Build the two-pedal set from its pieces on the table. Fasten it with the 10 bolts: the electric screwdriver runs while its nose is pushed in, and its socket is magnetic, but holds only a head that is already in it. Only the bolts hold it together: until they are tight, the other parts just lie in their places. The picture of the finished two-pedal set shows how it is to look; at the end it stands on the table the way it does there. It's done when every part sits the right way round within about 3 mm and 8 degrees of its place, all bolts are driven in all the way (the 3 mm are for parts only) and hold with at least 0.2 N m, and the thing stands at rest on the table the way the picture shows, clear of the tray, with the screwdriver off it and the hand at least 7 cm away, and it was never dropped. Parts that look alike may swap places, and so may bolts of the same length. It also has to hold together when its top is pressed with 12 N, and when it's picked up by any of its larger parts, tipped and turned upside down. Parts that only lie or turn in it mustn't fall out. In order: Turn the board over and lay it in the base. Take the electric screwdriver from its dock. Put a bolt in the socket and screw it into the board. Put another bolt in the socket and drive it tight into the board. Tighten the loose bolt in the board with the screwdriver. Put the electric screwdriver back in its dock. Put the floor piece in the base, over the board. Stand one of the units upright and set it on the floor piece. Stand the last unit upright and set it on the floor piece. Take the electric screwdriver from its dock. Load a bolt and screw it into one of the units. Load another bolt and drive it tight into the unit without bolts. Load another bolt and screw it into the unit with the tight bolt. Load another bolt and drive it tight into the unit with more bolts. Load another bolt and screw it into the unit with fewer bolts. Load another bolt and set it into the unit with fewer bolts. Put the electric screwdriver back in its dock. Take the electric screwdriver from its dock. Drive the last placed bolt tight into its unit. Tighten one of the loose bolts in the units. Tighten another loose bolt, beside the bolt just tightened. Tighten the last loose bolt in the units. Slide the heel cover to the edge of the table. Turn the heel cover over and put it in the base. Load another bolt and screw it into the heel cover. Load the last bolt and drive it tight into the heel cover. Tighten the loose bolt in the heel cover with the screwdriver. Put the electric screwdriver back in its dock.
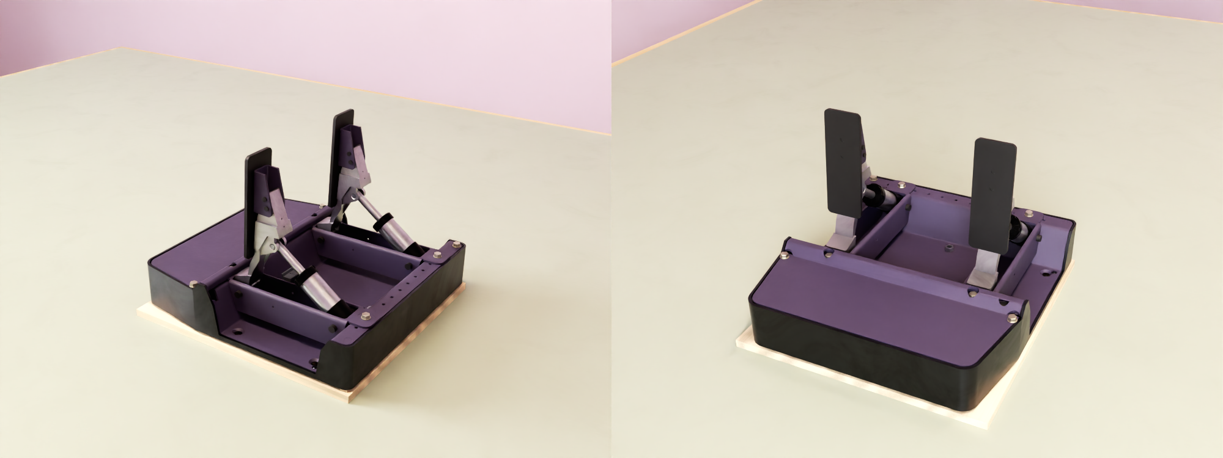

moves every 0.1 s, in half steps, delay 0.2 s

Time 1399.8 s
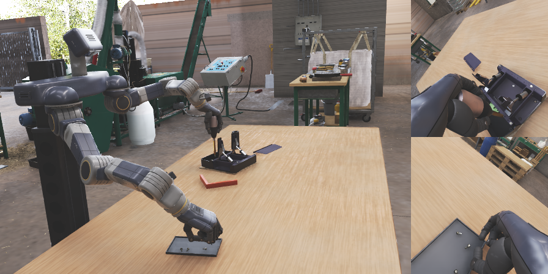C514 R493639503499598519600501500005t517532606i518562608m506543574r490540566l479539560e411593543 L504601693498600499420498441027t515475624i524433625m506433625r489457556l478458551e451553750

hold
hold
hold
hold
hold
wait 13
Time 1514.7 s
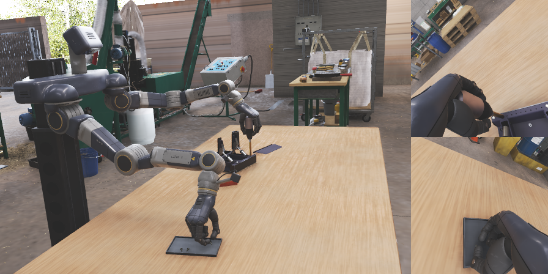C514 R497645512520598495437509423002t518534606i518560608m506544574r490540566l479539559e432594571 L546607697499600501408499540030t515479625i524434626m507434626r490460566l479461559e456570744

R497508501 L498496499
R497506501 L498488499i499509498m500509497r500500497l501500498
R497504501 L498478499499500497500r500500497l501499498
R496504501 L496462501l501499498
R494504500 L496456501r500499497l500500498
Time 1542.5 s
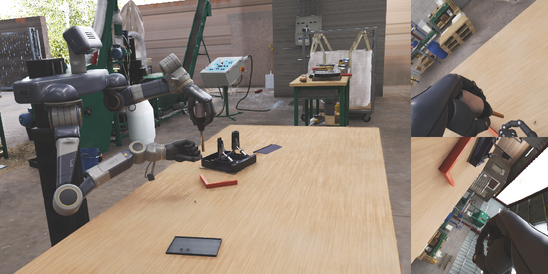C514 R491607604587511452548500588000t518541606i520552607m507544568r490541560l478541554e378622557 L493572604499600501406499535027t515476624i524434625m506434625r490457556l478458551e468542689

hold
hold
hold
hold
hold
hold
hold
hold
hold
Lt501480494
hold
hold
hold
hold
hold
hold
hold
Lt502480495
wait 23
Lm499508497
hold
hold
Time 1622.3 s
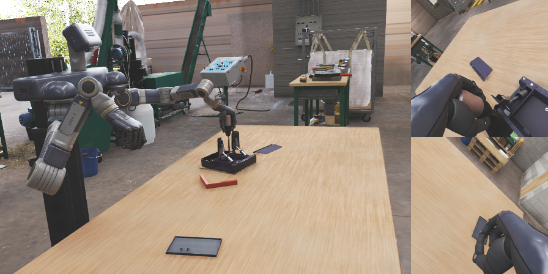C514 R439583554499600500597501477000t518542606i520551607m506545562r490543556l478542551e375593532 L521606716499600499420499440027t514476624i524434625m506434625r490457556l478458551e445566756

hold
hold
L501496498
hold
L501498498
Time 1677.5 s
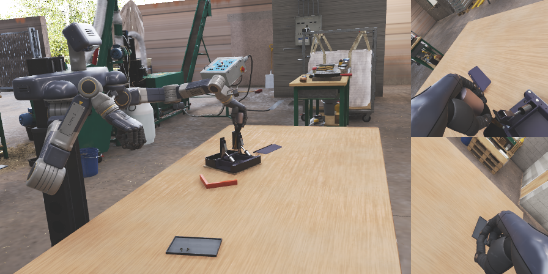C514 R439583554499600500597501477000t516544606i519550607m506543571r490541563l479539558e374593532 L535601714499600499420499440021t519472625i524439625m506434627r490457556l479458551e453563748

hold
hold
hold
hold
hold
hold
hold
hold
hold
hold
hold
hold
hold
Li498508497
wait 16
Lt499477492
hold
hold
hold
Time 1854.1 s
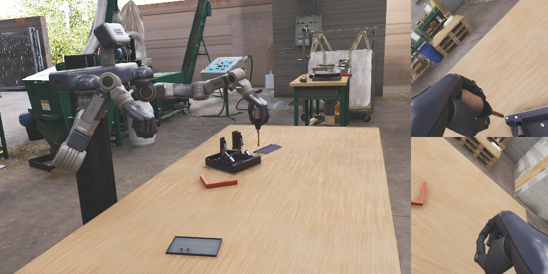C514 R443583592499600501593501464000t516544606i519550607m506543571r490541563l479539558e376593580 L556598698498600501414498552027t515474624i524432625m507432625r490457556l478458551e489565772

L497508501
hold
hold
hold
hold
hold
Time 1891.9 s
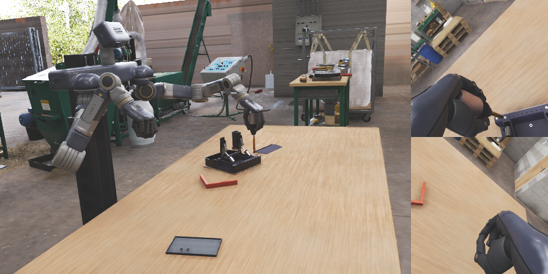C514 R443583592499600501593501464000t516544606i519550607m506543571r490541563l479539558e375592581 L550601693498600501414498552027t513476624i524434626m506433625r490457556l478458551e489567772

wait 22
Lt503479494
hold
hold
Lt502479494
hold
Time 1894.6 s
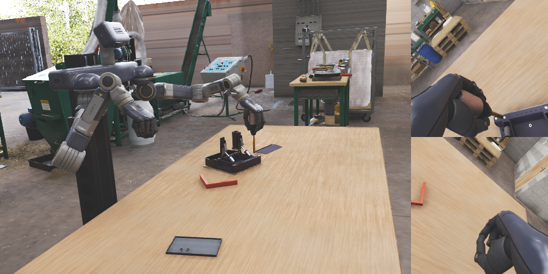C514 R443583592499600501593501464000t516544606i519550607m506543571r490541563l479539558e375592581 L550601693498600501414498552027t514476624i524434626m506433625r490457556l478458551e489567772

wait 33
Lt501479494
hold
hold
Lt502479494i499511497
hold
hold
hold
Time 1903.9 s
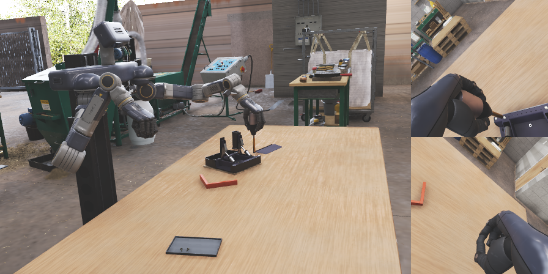C514 R443583592499600501593501464000t516544606i519550607m506543571r490541563l479539558e375592581 L550601693498600501414498552027t514476624i524434626m506433625r490457556l478458551e489567772

hold
Lm500508497
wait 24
Lt503479494
hold
hold
hold
hold
hold
hold
hold
hold
hold
hold
hold
hold
hold
hold
hold
Lt502479494
hold
hold
hold
hold
hold
hold
hold
hold
L497502501
L499510502
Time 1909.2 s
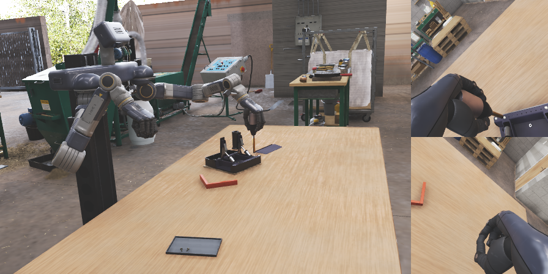C514 R443583592499600501593501464000t516544606i519550607m506543571r490541563l479539558e375592581 L550601693498600501414498552027t514476624i525434626m506433625r490457556l478458551e489567772

L499514504
L499514504
L497510501
L498506499
L498502499
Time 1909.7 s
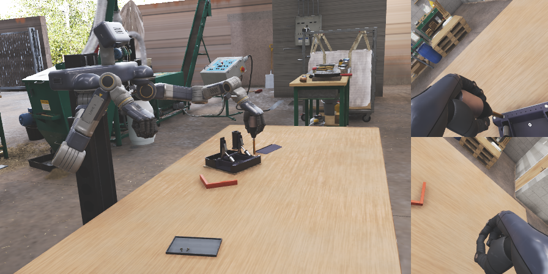C514 R443583592499600501593501464000t516544606i519550607m506543571r490541563l479539558e375592581 L550605693498600501414498552027t514476624i525434626m506433625r490457556l478458551e488569772

L497500501
hold
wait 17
L497498501t503470490i497516495m500512495
L497504501t504463485i496520493m499516493
L497506501t504462485
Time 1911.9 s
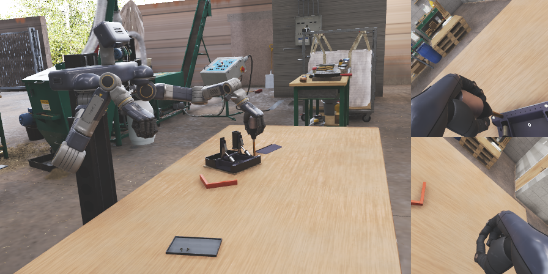C514 R443583592499600501593501464000t516544606i519550607m506543571r490541563l479539558e375592581 L550606693498600501414498552027t514476624i525434626m506433625r490457556l478458551e488570772

L497506503t505461484i497521492m499517493
L499506504
L499508502
L500510500
L498510499
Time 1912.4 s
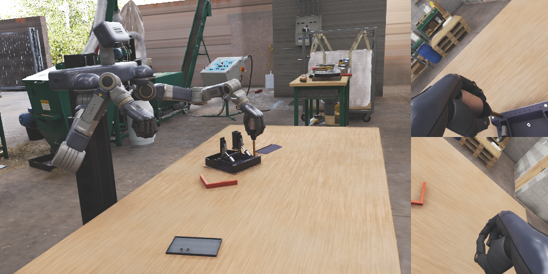C514 R443583592499600501593501464000t516544606i519550607m506543571r490541563l479539558e375592581 L550607693499600500414499552026t514475624i525435625m506434625r490457556l478458551e488571773

L497510501
L497512501
L499512502
L499512502
L497512501
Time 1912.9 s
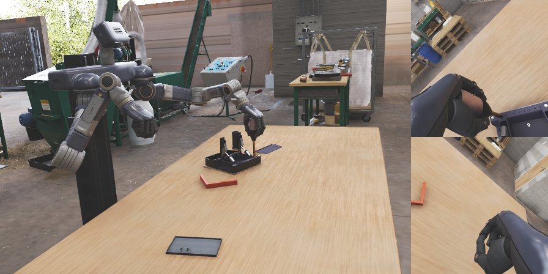C514 R443583592499600501593501464000t516544606i519550607m506543571r490541563l479539558e375592581 L550608693499600501414499552026t513475624i525435625m506434625r490457556l478458551e488571772

L497512501
L497514501
hold
hold
hold
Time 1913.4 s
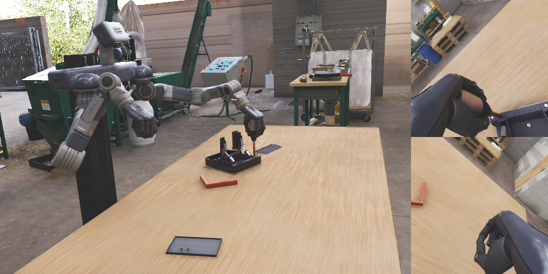C514 R443583592499600501593501464000t516544606i519550607m506543571r490541563l479539558e375592581 L550608693499600501414499552026t513475624i525435625m506434625r490457556l478458551e488572772

hold
hold
hold
hold
hold
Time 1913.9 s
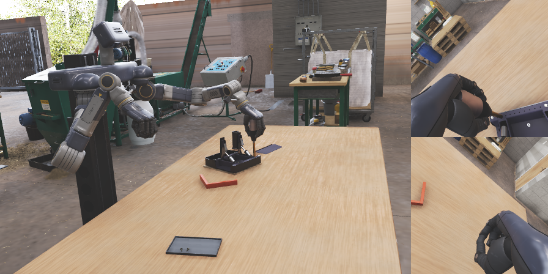C514 R443583592499600501593501464000t516544606i519550607m506543571r490541563l479539558e375592581 L550608693499600501414499552026t513475624i525435625m506434625r490457556l478458551e488572772

hold
hold
Lt497461484m501513494
Lt496461483
Lt500462484m501515494
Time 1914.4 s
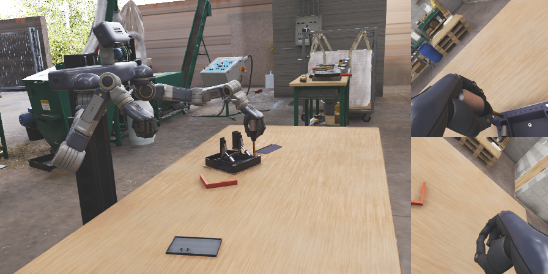C514 R443583592499600501593501464000t516544606i519550607m506543571r490541563l479539558e375592581 L550608693499600501414499551025t518475624i525435625m505435625r490457556l478458551e488572772

hold
hold
hold
hold
hold
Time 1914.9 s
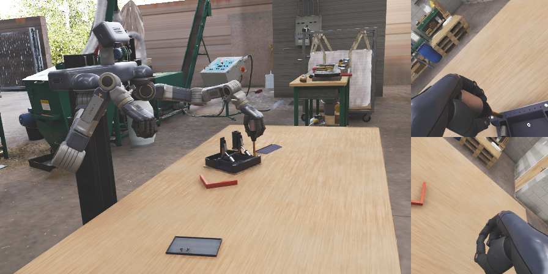C514 R443583592499600501593501464000t516544606i519550607m506543571r490541563l479539558e375592581 L550608693499600501414498552025t514475624i526436625m507434625r490457556l478458551e488572772

hold
Lt503464485i495519493m499515494
L497508501t502468488i496517494m499513495
L497504501t502470490i496515495m499511496e501498504
L497500503t501472491i497514495
L497498503t501480495i497511497m500508498
Lt500493498i499504499m501503499
Lt500501500i500499500m500499500
L497502503501500498500t500502500i501498500m500498500
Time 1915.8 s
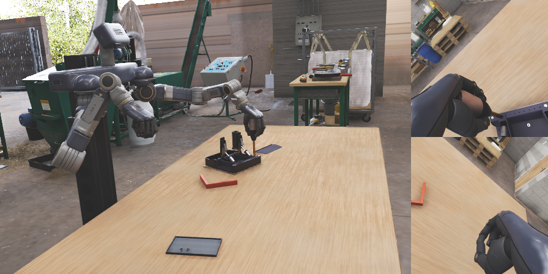C514 R443583592499600501593501464000t516544606i519550607m506543571r490541563l479539558e376592580 L550607693498600500414498552027t514476624i525435626m506433625r490457556l478458551e488571773

L497502503503500499500t500503500i500497500m500497500
L497504501t500503500i500496500m500496500
hold
Lt500501500m500499500r500501502l500501501
Lt501494500i499506500m501505500r500503510l501503509
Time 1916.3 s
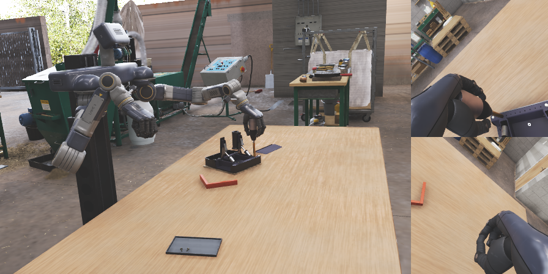C514 R443583592499600501593501464000t516544606i519550607m506543571r490541563l479539558e376592580 L550607693499600501414499552035t514480624i525431626m506429625r490457556l478458551e488571773

hold
Lt501494500i499506500m500505500
Li499503499m500502499
Lt501489498i499506498m500505498r500500499l500499499
Lt502481495i498510497m500508497r500500497l500500497
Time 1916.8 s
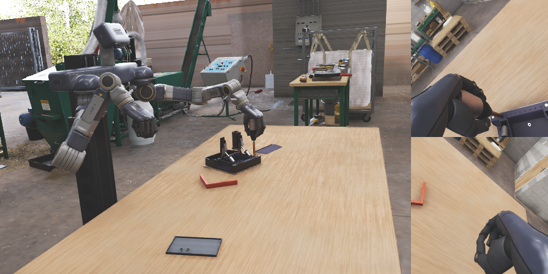C514 R443583592499600501593501464000t516544606i519550607m506543571r490541563l479539558e376592580 L550607693499600501414499552030t514478625i524433626m506432626r490460566l479461559e488570773

Lt502479494i498511497m499509497l501500497
Lt502479494i498512497m499510497r500500497l501500497
Lr500500497
Ll500500498
Lr500500497l500500498
L499496504l500500498
L499486504r500499497l500499498
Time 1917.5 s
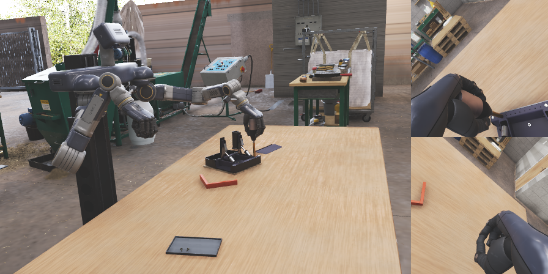C514 R443583592499600501593501464000t516544606i519550607m506543571r490541563l479539558e376592580 L550607693499600501414499552027t515476624i524434626m506433625r490460561l479461555e488571773

L499472502l500499498
L497458501t501479494r500499498
L496458501r500499498l500499499
L496468501l500499499
L500482500r500499499
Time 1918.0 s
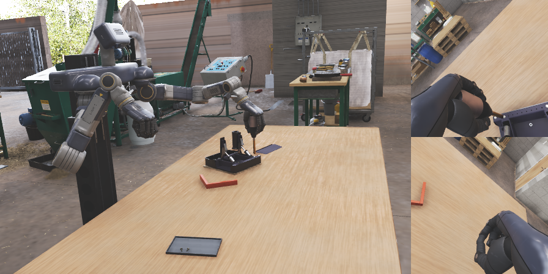C514 R443583592499600501593501464000t516544606i519550607m506543571r490541563l479539558e376592580 L550602693499600501414498552027t514476624i524434626m506433625r490459558l479460552e489568772

Lr500499499l500499499
L497496501
Lr500499499e500494500
hold
hold
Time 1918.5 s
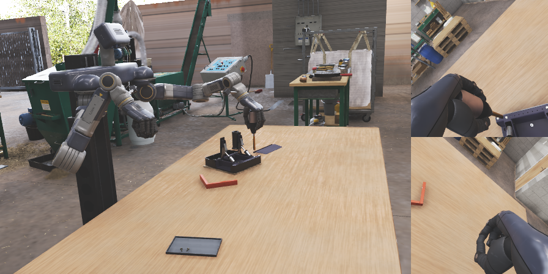C514 R444583592499600501593501464000t516544606i519550607m506543571r490541563l479539558e376592580 L550599693499600502414498552027t514476624i524434626m506433625r490458557l478458551e489567772

hold
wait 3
Lt501479494
hold
hold
hold
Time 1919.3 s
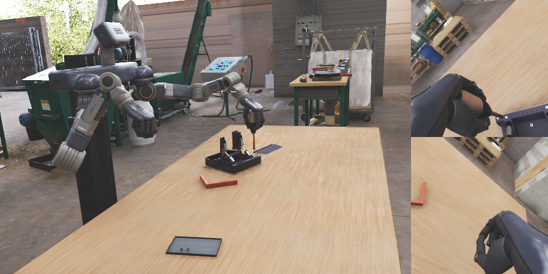C514 R443583592499600501593501464000t516544606i519550607m506543571r490541563l479539558e376592580 L550599693499600502414498552027t514476624i524434626m506433625r490457556l478458551e489566772

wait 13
Lm500509496
hold
hold
L485498488
L469498472
L447496450e509496480
L431496432498500499500
L424494425e514492460
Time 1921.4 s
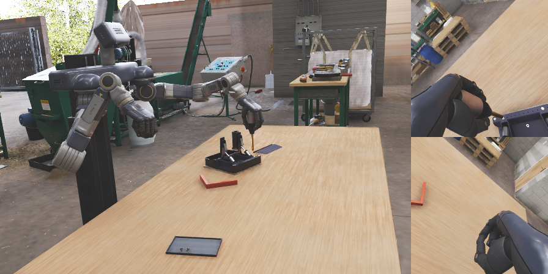C514 R443583592499600501593501464000t516544606i519550607m506543571r490541563l479539558e376592580 L547599690499600501414498552027t514476624i524434626m506433625r490457556l478458551e489566771

L429494431
L452502456
L478514484499500502500
L494512498
hold
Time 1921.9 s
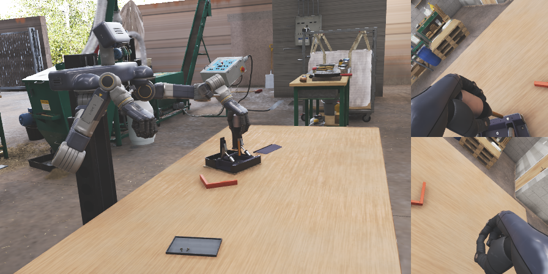C514 R443583592499600501593501464000t516544606i519550607m506543571r490541563l479539558e375592580 L530600673499600501414499552027t514476624i524434626m506433625r490457556l478458551e492566762

hold
hold
hold
hold
hold
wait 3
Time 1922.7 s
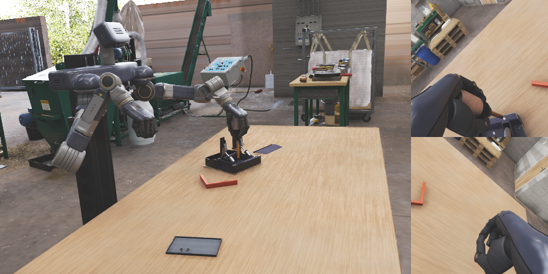C514 R443583592499600501593501464000t516544606i519550607m506543571r490541563l479539558e375592580 L530601672499600500414499552027t514476624i524434626m506433625r490457556l478458551e492566762

hold
Lm500509497
hold
hold
hold
hold
hold
hold
hold
hold
hold
hold
hold
hold
hold
hold
hold
hold
hold
hold
hold
hold
hold
hold
hold
hold
hold
hold
hold
hold
hold
hold
hold
hold
hold
hold
hold
Lt502479494
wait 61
Lt503479495
hold
hold
Lt502479494
hold
hold
hold
hold
hold
hold
hold
hold
hold
hold
hold
hold
hold
hold
hold
hold
hold
hold
hold
hold
Lt501479494
hold
hold
hold
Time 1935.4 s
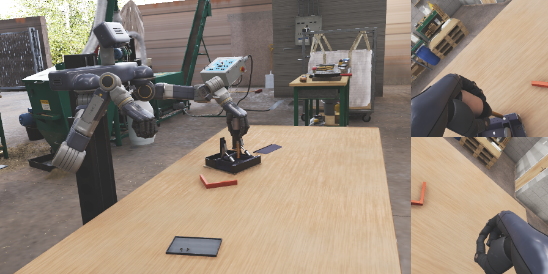C514 R443583592499600501593501464000t516544606i519550607m506543571r490541563l479539558e375592580 L530601672499600500414499552027t514476625i524434626m506433625r490457556l478458551e492566762

hold
hold
hold
Lt502479494
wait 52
L499500504
L496508505
L495514507
L496514505
L497514503
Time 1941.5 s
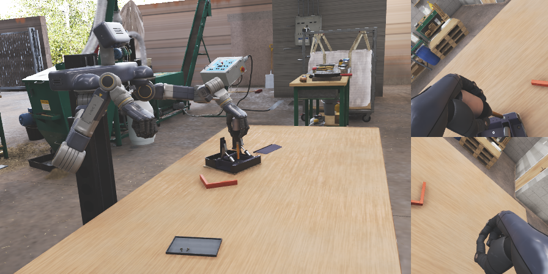C514 R443583592499600501593501464000t516544606i519550607m506543571r490541563l479539558e375592580 L529603673499600500414499552027t514476624i524434626m506433625r490457556l478458551e492568763

L497510501e500500500
L499504502
L499500502
hold
hold
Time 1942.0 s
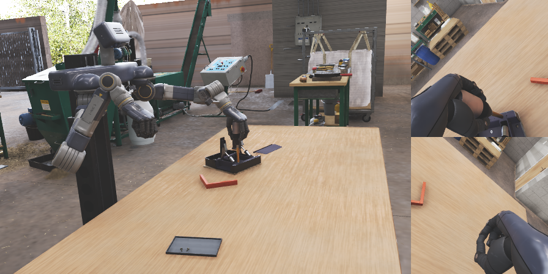C514 R443583592499600501593501464000t516544606i519550607m506543571r490541563l479539558e375592580 L529606673499600500414499552027t514476624i524434626m506433625r490457556l478458551e491568763

hold
hold
hold
hold
hold
Lm500508497
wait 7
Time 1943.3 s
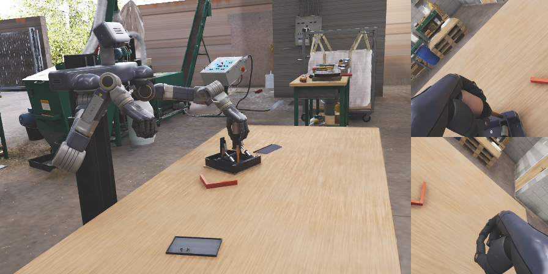C514 R443583592499600501593501464000t516544606i519550607m506543571r490541563l479539558e375592580 L529606673499600500414499552027t514476624i524434626m506433625r490457556l478458551e491569763

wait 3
L497498501t503473491i498514495m499512496
L497502503t505463485i497520493m499517493
L497506503t505462485
L499510504t505461484i497521492m500518493
L499512504
hold
L499510502i496520493
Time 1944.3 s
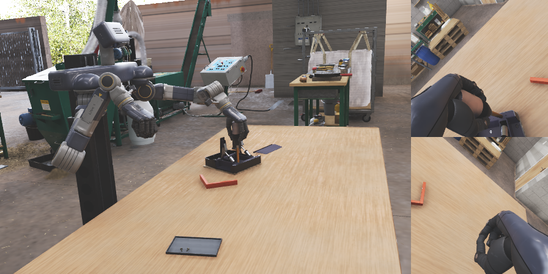C514 R443583592499600501593501464000t516544606i519550607m506543571r490541563l479539558e375592580 L529607673499600500414499552026t514475624i525435626m505434625r490457556l478458551e491569764

L499510502
L499510504
L497512503
L497512503
L497512501
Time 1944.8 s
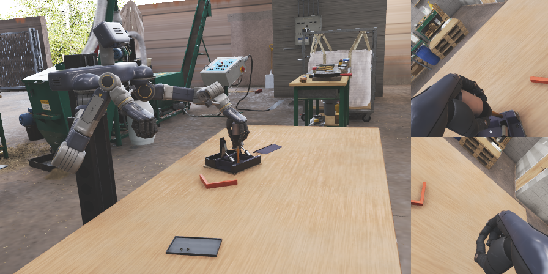C514 R443583592499600501593501464000t516544606i519550607m506543571r490541563l479539558e376592580 L529608673499600500414499552025t514475624i526436625m505434625r490457556l478458551e491570764

L499514502
hold
L497514503
hold
hold
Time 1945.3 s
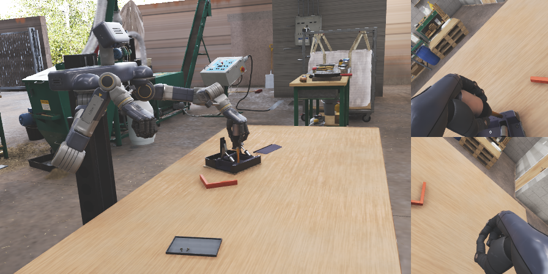C514 R443583592499600501593501464000t516544606i519550607m506543571r490541563l479539558e376592580 L529608673499600500414499552025t514475624i526436625m505434625r490457556l478458551e491570764

hold
hold
hold
hold
Li495520492m500516493
